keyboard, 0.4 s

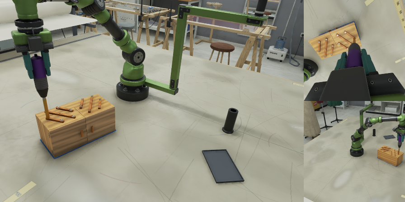R -322 298 641, 1 100 -2, -83 0 -56, 37. Camera 1348, 3 51 86, 100 -6 0

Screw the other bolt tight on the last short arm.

> d1 f2 x10
